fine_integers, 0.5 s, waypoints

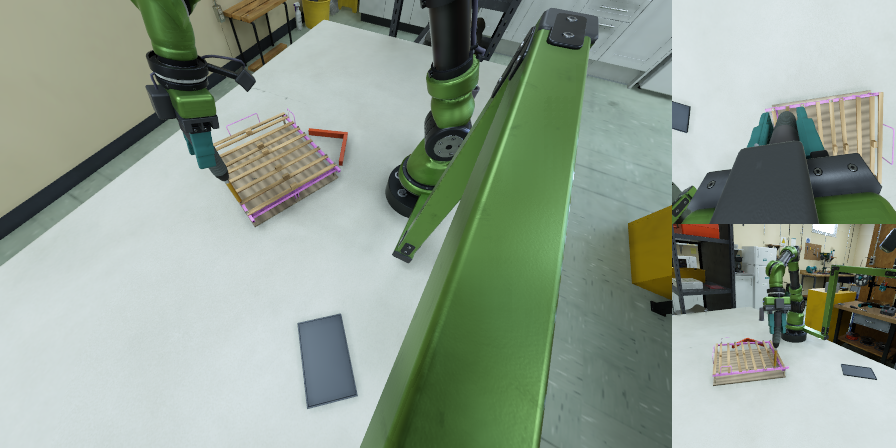R 381 294 224, 11 28 -95, 92 -38 0, 34. Camera 12 444 528, 23 -41 -88, -87 -49 0
38135,29376,22366,-24463,-16375,-3784,3420

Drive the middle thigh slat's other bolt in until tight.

38132,29379,22066,-24472,-16374,-3775,0
